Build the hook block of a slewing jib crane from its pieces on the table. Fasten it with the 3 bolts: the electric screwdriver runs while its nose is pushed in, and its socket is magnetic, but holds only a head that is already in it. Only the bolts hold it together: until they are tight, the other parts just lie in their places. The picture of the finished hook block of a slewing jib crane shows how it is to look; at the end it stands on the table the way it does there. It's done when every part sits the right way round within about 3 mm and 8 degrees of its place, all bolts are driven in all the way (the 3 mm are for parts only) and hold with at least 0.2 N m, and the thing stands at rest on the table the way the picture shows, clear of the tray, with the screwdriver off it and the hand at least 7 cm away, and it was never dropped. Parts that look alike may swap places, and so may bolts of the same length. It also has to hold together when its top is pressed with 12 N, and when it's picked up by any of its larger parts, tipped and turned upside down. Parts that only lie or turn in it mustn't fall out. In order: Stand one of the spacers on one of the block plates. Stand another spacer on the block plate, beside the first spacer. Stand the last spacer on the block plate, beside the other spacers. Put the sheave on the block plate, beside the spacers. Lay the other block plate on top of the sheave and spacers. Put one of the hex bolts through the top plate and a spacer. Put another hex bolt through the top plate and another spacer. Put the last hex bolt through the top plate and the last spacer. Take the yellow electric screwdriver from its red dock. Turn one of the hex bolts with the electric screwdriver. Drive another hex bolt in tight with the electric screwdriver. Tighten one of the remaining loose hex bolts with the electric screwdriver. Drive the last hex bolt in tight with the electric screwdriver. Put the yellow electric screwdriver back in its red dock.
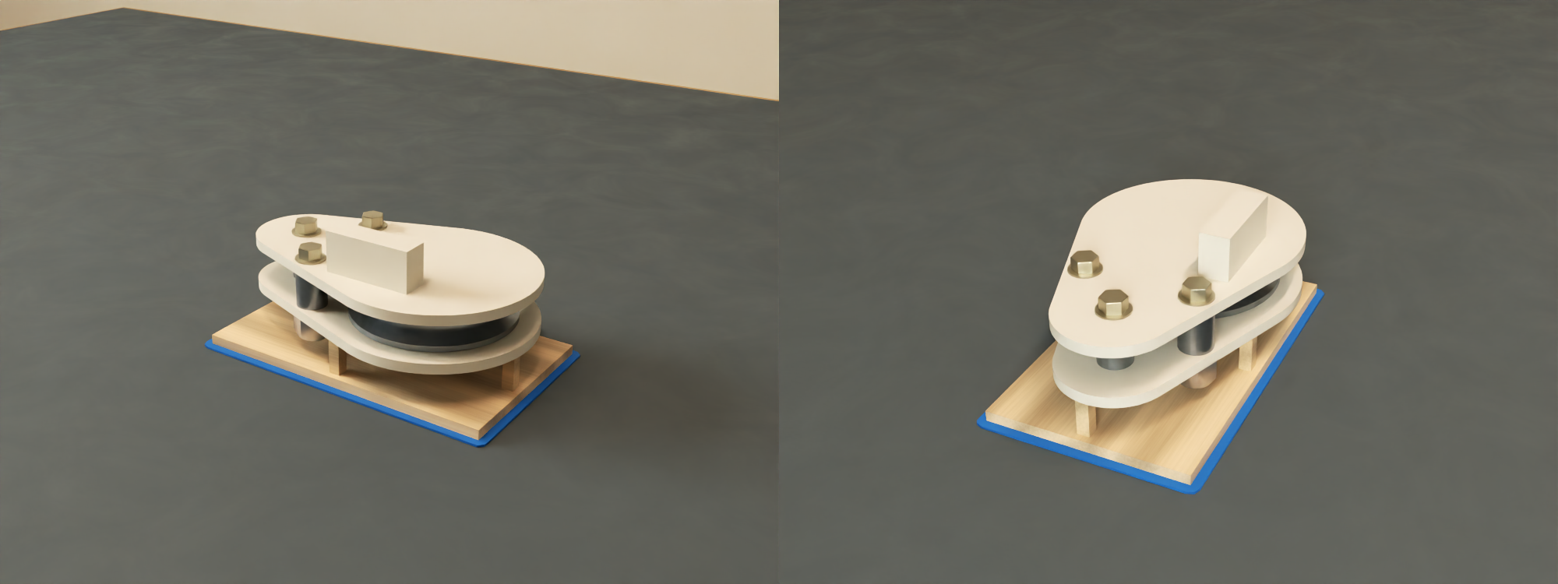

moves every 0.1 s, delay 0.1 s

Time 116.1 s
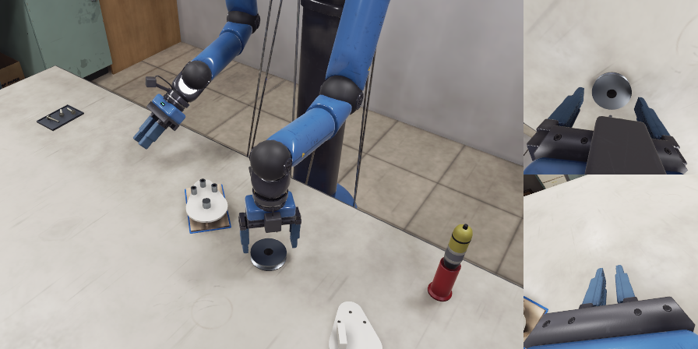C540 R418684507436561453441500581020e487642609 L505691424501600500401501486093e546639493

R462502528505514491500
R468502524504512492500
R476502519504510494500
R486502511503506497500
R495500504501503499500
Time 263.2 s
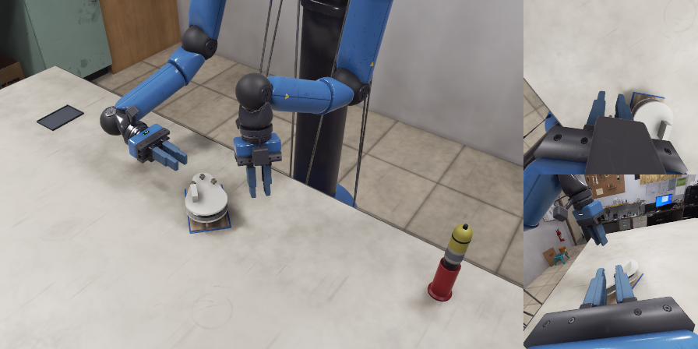C540 R451676476579511440440499420019e456640564 L500677450506597475402501480021e555645514

R472508503501500500500
R482505502
R493502501
hold
hold
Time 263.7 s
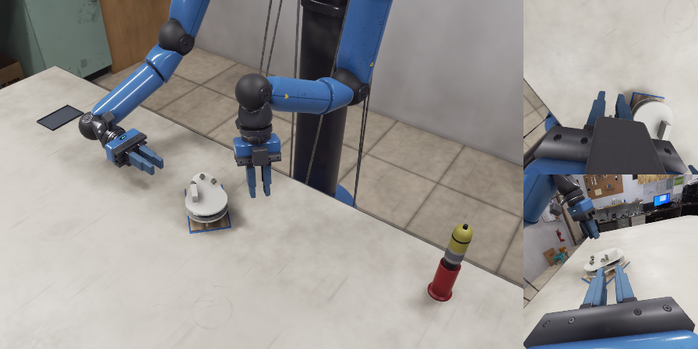C540 R438680477579511440440500420019e444634558 L500677450506597475402501480021e555645514

hold
hold
R500499500 L500499500
R500495500e499495499 L500495500e500495500
R500489500e499488499 L500489500e500489500
R500483500e499482499 L500483500e500483500
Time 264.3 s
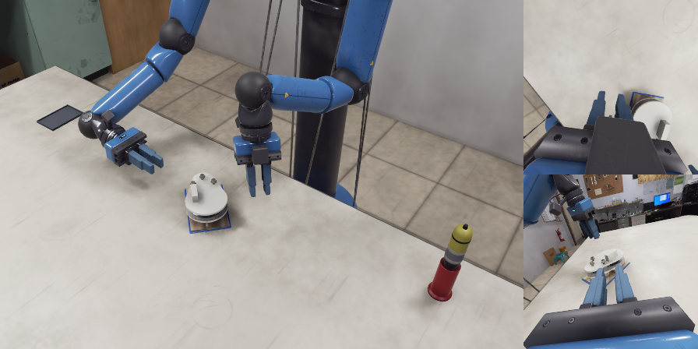C540 R438679477580511440440500420019e444633558 L500676450506597475402501480021e555644514

R501478501e499478499 L500479500e500478500
R501474501e499473499 L500474500e500474500
R500470500e499468499 L501470501e501469500
R500467500e499463499 L501467501e501464501
R501466501e498458499 L500466500e501459501
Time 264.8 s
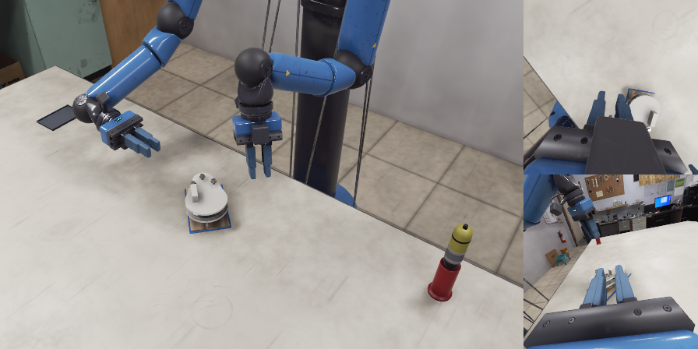C540 R437665477580511441441500419019e444622558 L500662450506597475402501480021e554633514

R502465501e498452498 L500465499e502454502
R502465501e497447498 L500466500e503450503
R502467502e496443497 L499468500e505446504
R502470502e495440496 L499471500e506445505
R502473502e494440496 L500475500e507445506
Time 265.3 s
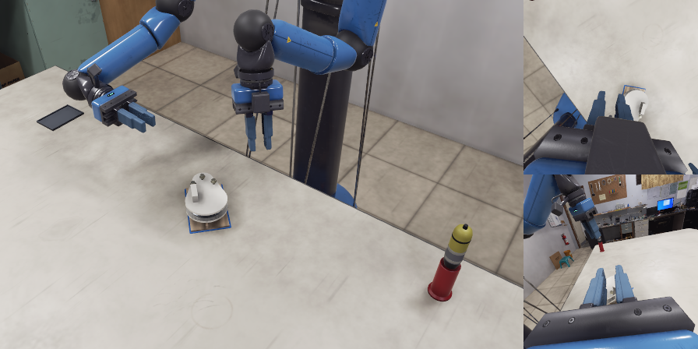C540 R437647477581510443442500418019e445610558 L500643450505596474402500480021e553620513

R502478502e494443496 L500480500e508448507
R502484502e494448496 L500486500e508453507
R502490502e495456496 L500492500e508461506
Re496467497 Le507471505
Re497478498 Le505481504
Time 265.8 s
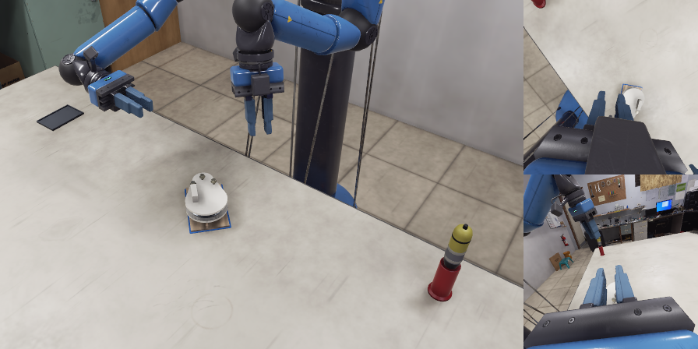C540 R437638477581510442441500419019e444597558 L500635450506597474402501480021e554608513

hold
hold
hold
hold
hold
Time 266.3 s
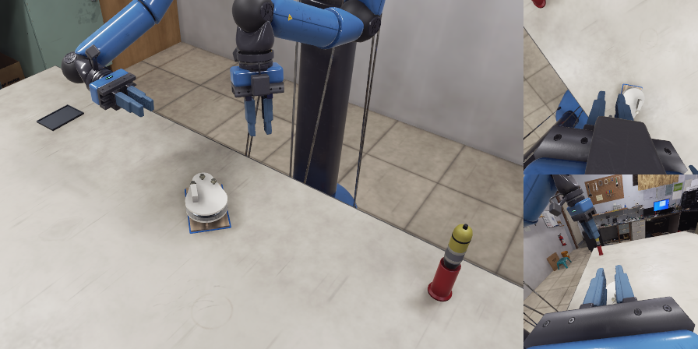C540 R438638477579511440440500420019e444592557 L500636450506597475402501480021e555603514

hold
hold
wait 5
L505499498
L513498492501501500500
L524498486502501501503
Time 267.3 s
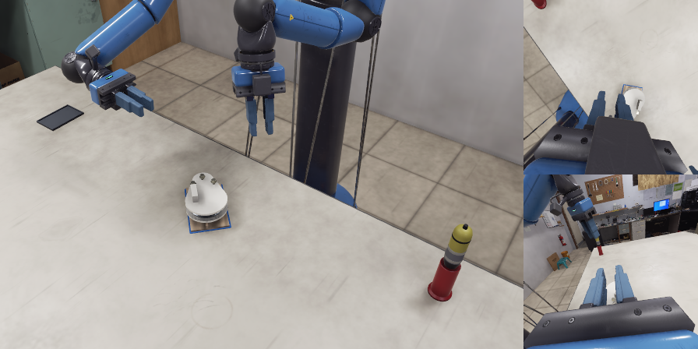C540 R438638477579511440440500420019e444592558 L501635449506597475402501480021e555603514

L534498481503500501500
L542498478503500501510
L546498477504501500500
L547498477504501500510
L546498476503501500500
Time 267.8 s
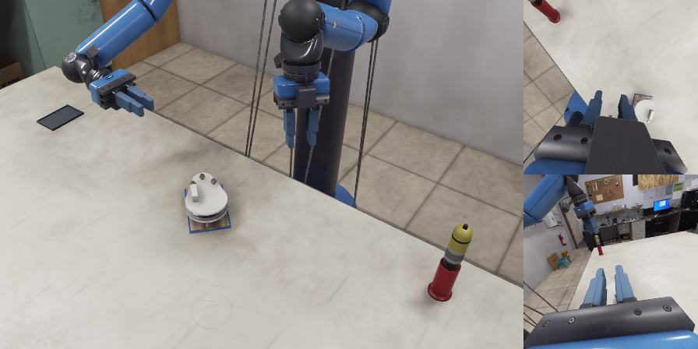C540 R438638477579511440440500420019e444592558 L522634438504598481402500482038e559603514

L545500476503501500510
L544503476504501500500
L544505476504501500508
L544507476503500500500
L544508475503500500506
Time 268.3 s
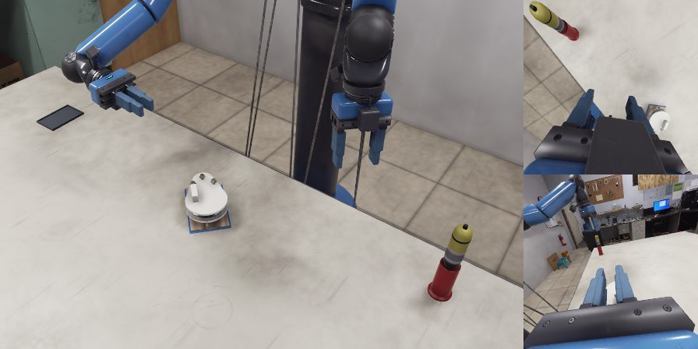C540 R438638477579511440440500420019e444592558 L547636425502599488401500484059e561602508

L545509476503501500500
L545510476503501500500
L545510476503501500500
L545511476504501500500
L545512475504501500500
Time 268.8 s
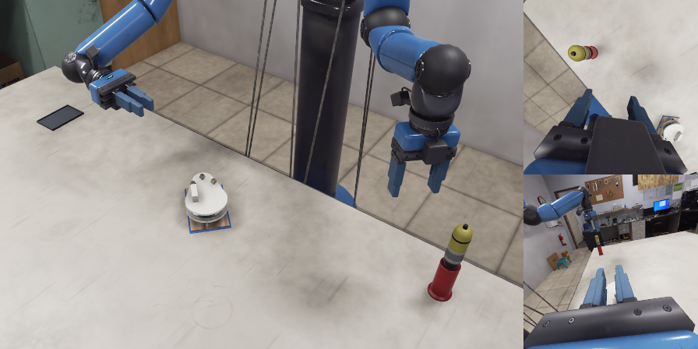C540 R438638477579511440440500420019e444592558 L572642412500600495401499485065e565599495

L542514476503501499500
L536516479502500499500
L527517485502500500500
L515518492
L505515497
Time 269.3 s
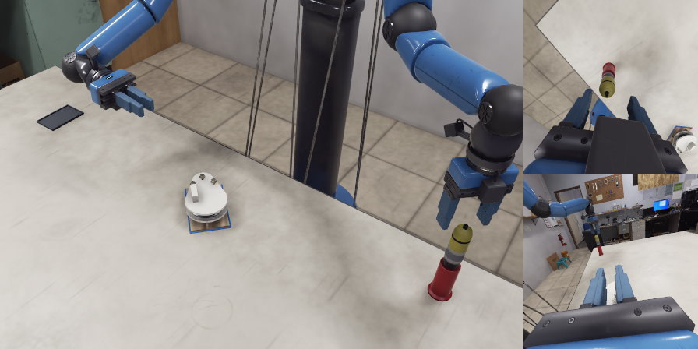C540 R438638477579511440440500420019e444592558 L591650402499600501401500486065e573593480

L501507499
hold
hold
hold
hold
hold
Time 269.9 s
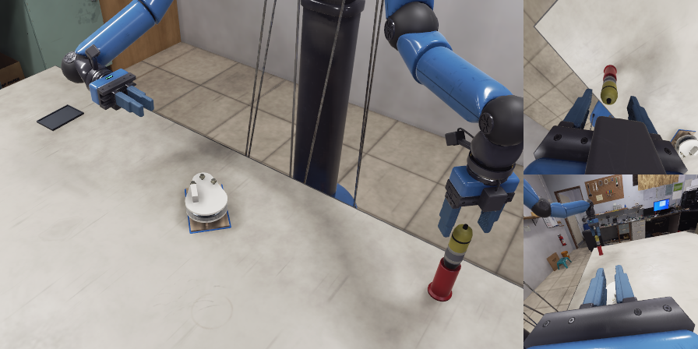C540 R438638477579511440440500420019e444592558 L592653401500600501401500486065e574592479

hold
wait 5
L500501500
L501509501
L502519502
L502526502
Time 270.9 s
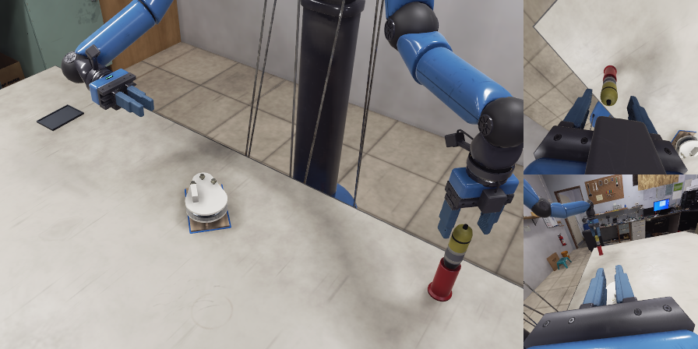C540 R438638477579511440440500420019e444592558 L592655401500600501401500486065e574592479

L501528501
L500522500
L500515500
L500510500
L500508500
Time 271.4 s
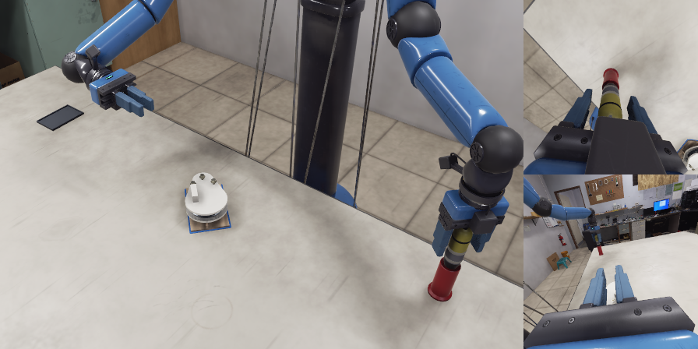C540 R438638477579511440440500420019e444592558 L592668402500600501401500486065e574591477

L500505500
hold
hold
L500499500500500500460
L500499501500500500460
L500499501500500500460
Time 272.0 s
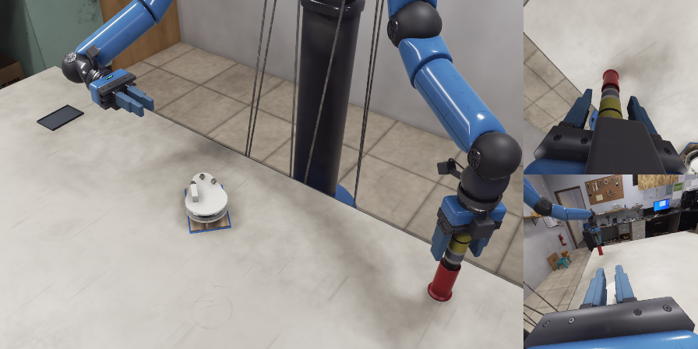C540 R438638477579511440440500420019e444592558 L592670401500600501401500486065e575591477

L500500500500500500460
L500500500500500500460
L500500500500500500466
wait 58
L500499500
L499491500
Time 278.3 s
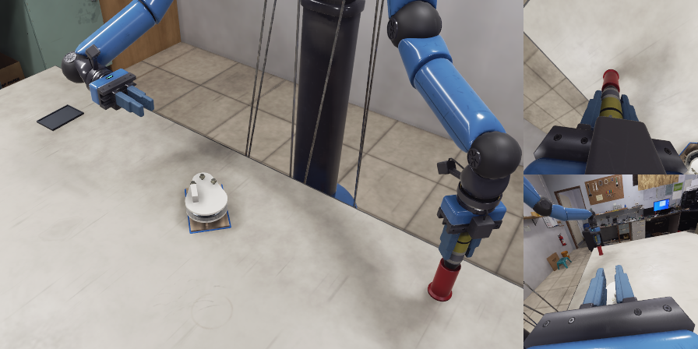C540 R438638477579511440440500420019e444592558 L592670402500600501401500486033e575591477

L499479500
L500464500
L500455501
L500450501
L498449502
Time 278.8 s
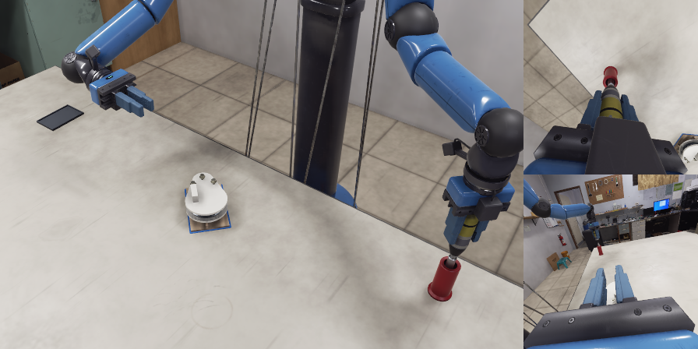C540 R438638477579511440440500420019e444592558 L592657402500600500401500486033e574593479

L486460508
L470475517
L459490523
L455500525
L454504527
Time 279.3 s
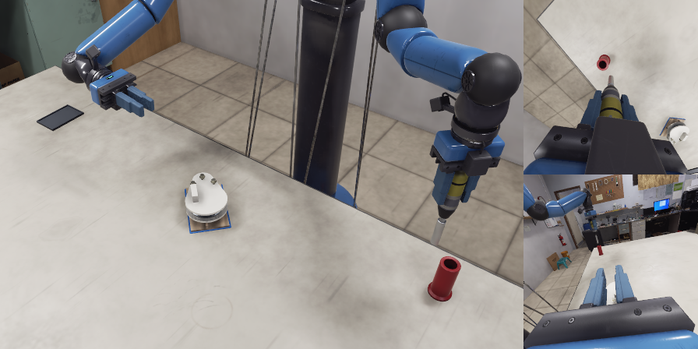C540 R438638477579511440440500420019e444592558 L581639408500600500401500486033e569596486

L454504527
L454503527
L455504527
L455504527
L454504528
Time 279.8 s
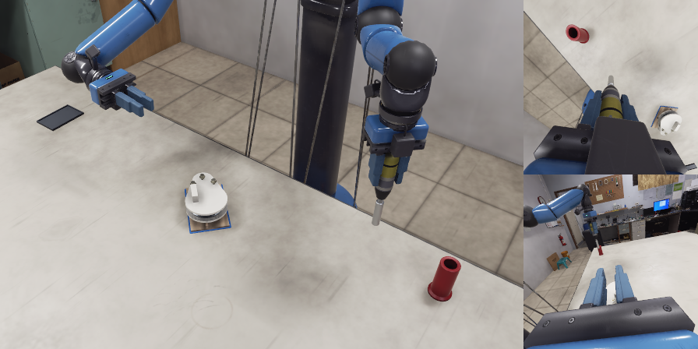C540 R438638477579511440440500420019e444592558 L556642422501600500401501486033e562601500

L452504528
L451503529
L453502528
L456503527
L456503526
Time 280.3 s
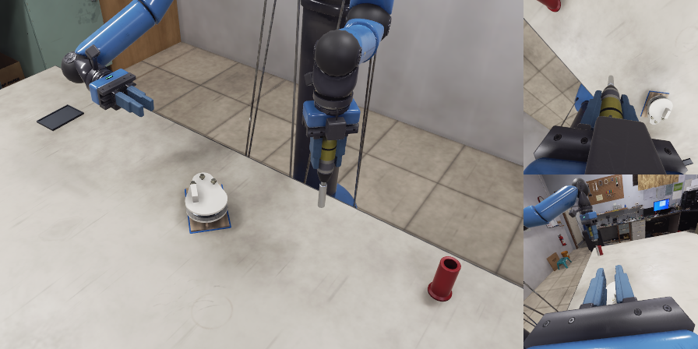C540 R438638477579511440440500420019e444592558 L530644438501600500401501486033e559603510

L454504526
L453504526
L453504526
L453503527
L452503528
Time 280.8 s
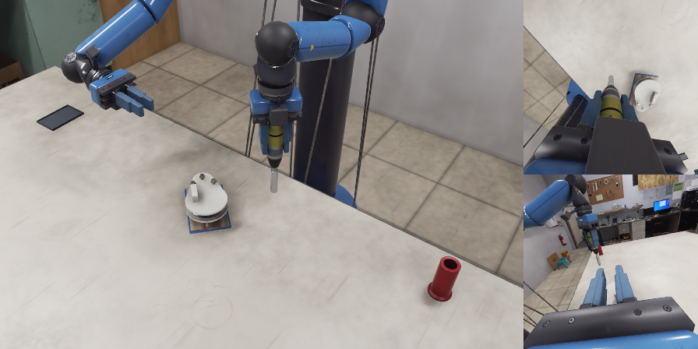C540 R438638477579511440440500420019e444592558 L505647452501600500401501486033e556603512

L452503527501500501500
L453503525
L456503523
L461504523
L473508517
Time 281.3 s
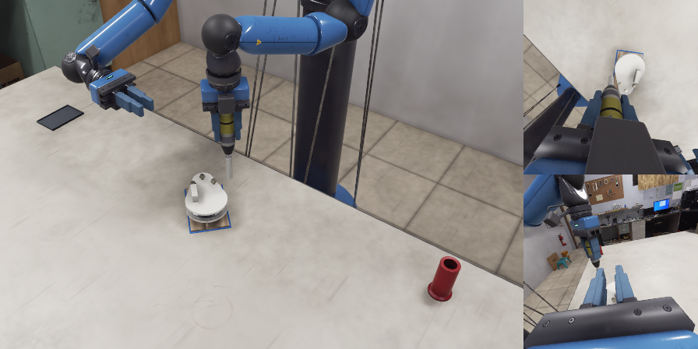C540 R438638477579511440440500420019e444592558 L480649466501600501401501486033e546601510

L485512509
L493509504
hold
hold
hold
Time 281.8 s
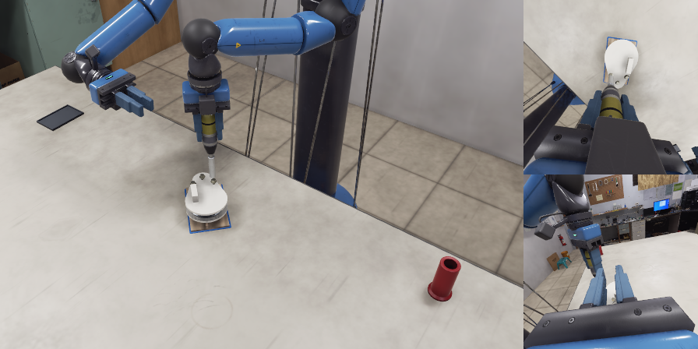C540 R438638477579511440440500420019e444592558 L472654471500600501401500486033e542600509

hold
hold
hold
hold
hold
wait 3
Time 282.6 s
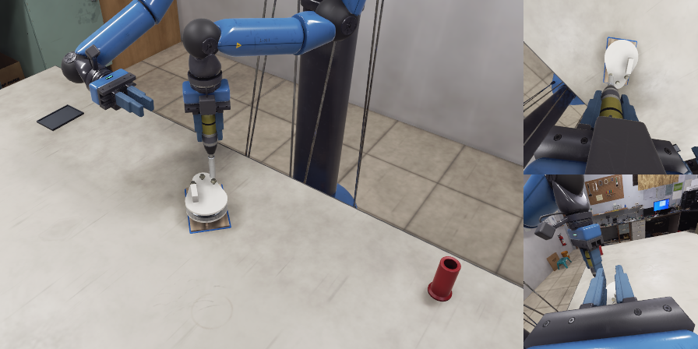C540 R438638477579511440440500420019e444592558 L472654471500600501401500486033e542600509

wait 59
L501499500
L501501499
L501503499
L501503500
L501504500
L500505500
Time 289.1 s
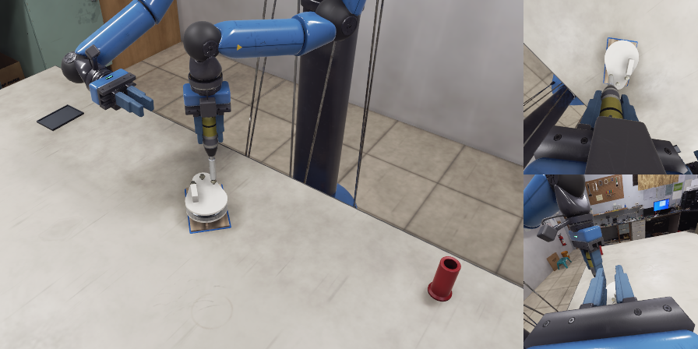C540 R438638477579511440440500420019e444592558 L472655471500600501401500486033e542600509

L500505500
L500505500
hold
hold
L502504500
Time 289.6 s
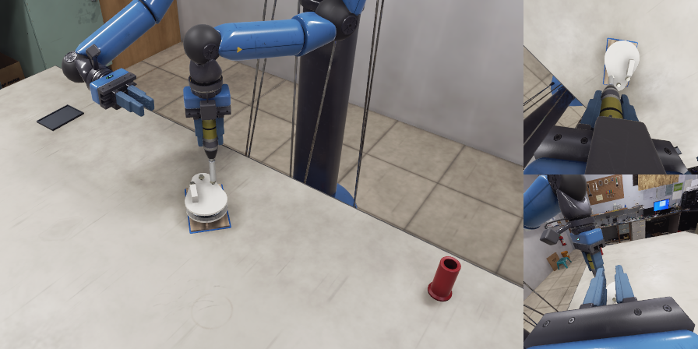C540 R438638477579511440440500420019e444592558 L472656471499600501401499486033e542600509

L502505499
hold
hold
hold
L500502500
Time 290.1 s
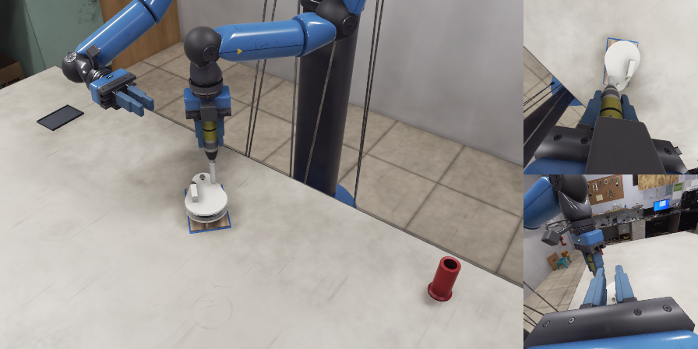C540 R438638477579511440440500420019e444592558 L472657470500600501401500486033e542600509

L500503501
hold
hold
hold
hold
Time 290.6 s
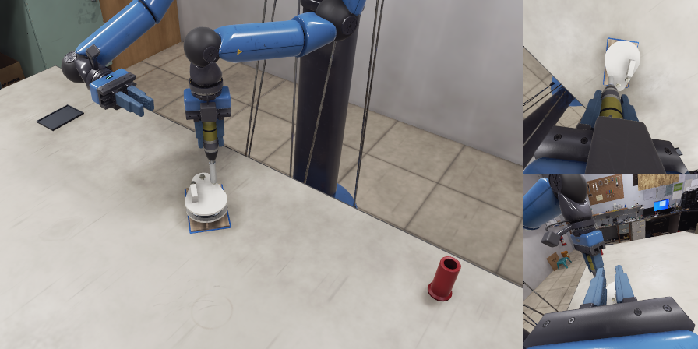C540 R438638477579511440440500420019e444592558 L472658470500600501401500486033e542600509

hold
L500502500
hold
hold
hold
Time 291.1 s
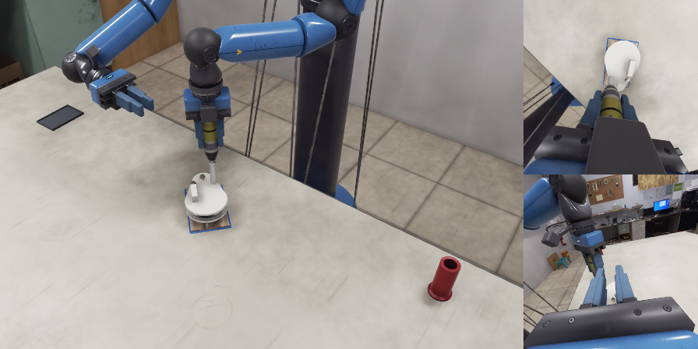C540 R438638477579511440440500420019e444592558 L472658470500600501401500486033e542600509

hold
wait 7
L501495500
L500487500
L493485499
L483487497
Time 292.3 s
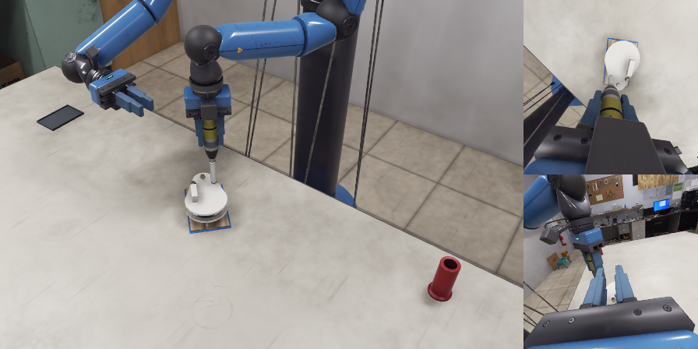C540 R438638477579511440440500420019e444592558 L472656470500600501401500486033e542600509

L477493496
L474497495
L480501496
L488504498
L496503499
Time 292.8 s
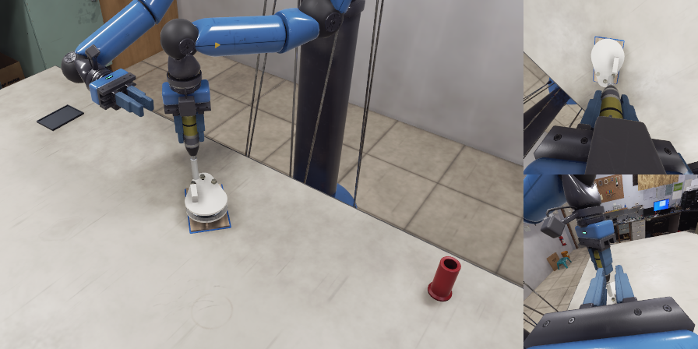C540 R438638477579511440440500420019e444592558 L461653468500600501401500486033e532596505

L500500500
hold
hold
hold
hold
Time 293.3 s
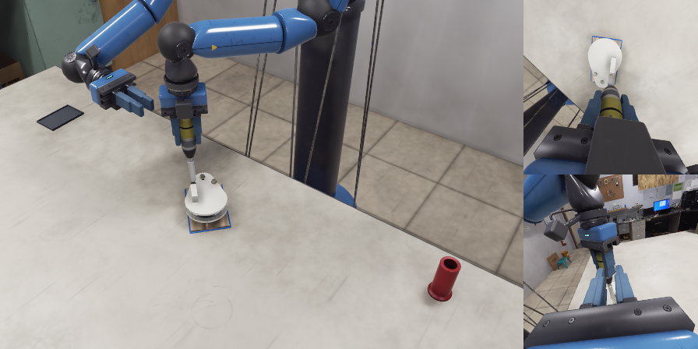C540 R438638477579511440440500420019e444592558 L460654468500600501401500486033e531596505

hold
hold
hold
hold
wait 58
L500501500
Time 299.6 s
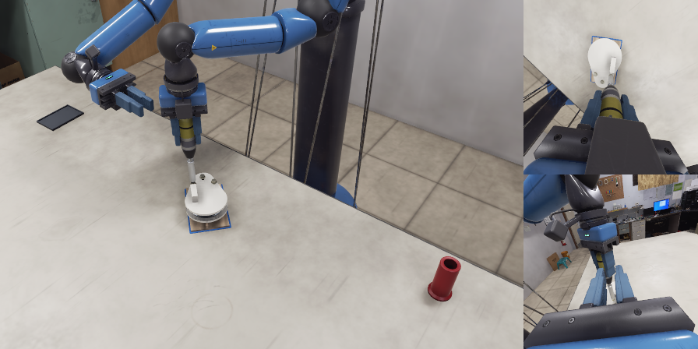C540 R438638477579511440440500420019e444592558 L460654468500600501401500486033e531596505

L500503500
L500505501
L500505501
L501505500
L501506500
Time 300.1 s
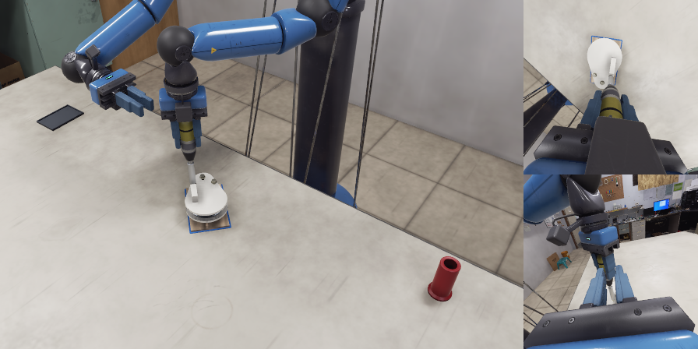C540 R438638477579511440440500420019e444592558 L460656468500600501401500486033e531595505

hold
hold
L501504499
L501505499
hold
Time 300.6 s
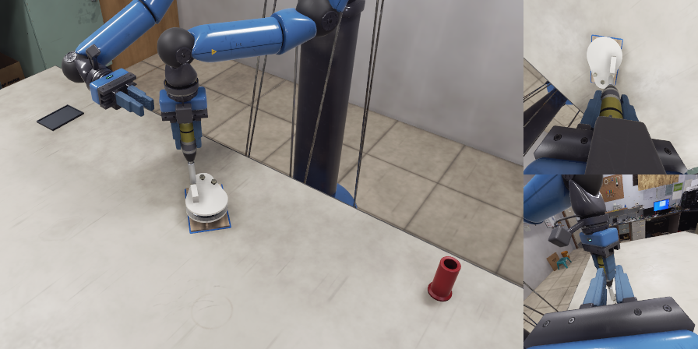C540 R438638477579511440440500420019e444592558 L460657468500600501401501486033e531595504

hold
L500504500
L500503500
hold
L500504500
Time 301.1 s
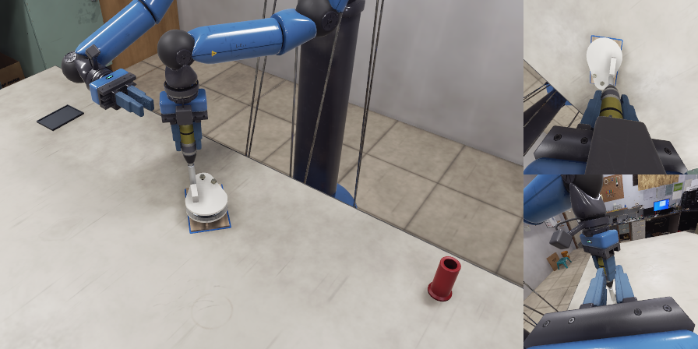C540 R438638477579511440440500420019e444592558 L460658468500600501401500486033e531595504

hold
L500504500
hold
L500504500
L500504500
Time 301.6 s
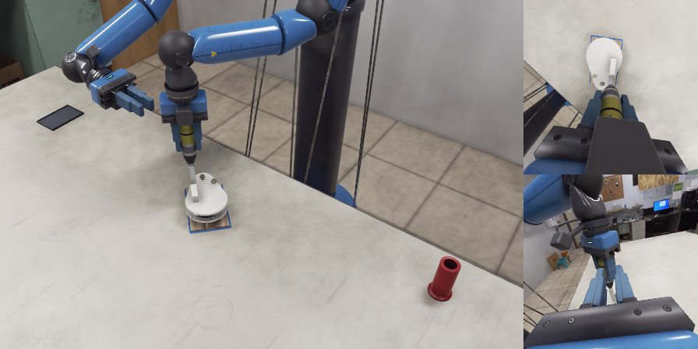C540 R438638477579511440440500420019e444592558 L460658468500600501401500486033e531595504

L500504500
L500505500
hold
hold
L500504500
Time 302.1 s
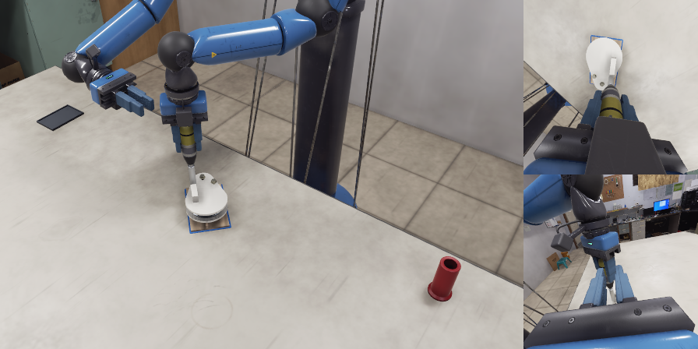C540 R438638477579511440440500420019e444592558 L460659468500600501401500486033e530595504

L500505500
hold
L500505500
hold
hold
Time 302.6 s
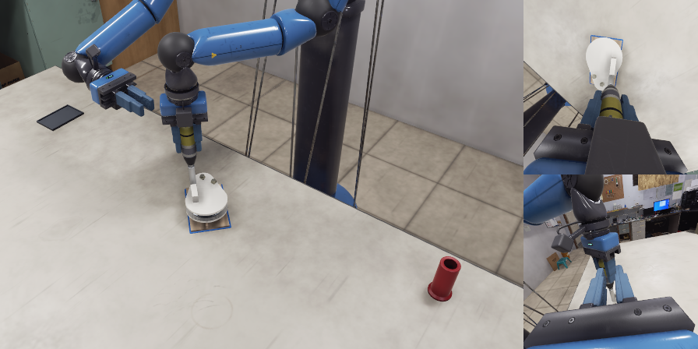C540 R438638477579511440440500420019e444592558 L460659468500600501401500486033e530595504

hold
L501505500
hold
hold
hold
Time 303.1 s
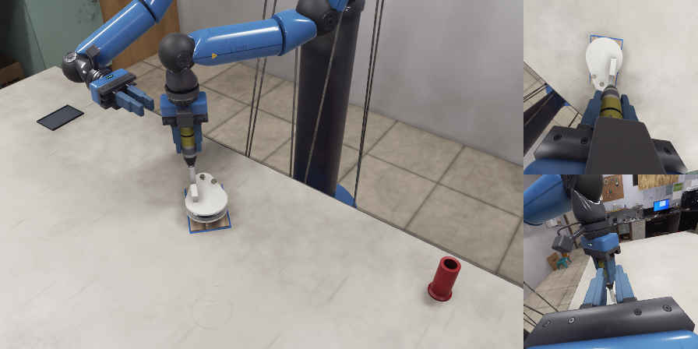C540 R438638477579511440440500420019e444592558 L460659468500600501401500486033e531595504

L500505500
hold
hold
hold
hold
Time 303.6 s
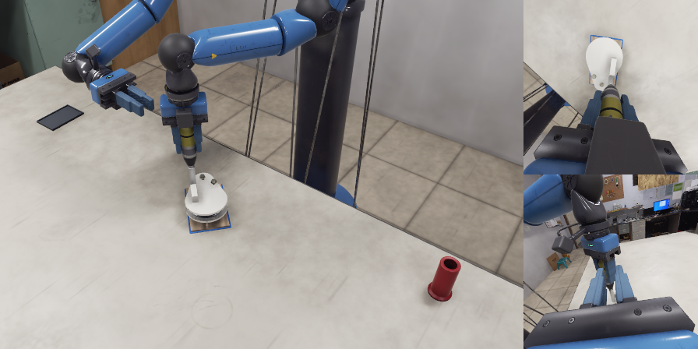C540 R438638477579511440440500420019e444592558 L460660468500600501401500485033e530595504

hold
L501505499
hold
hold
hold
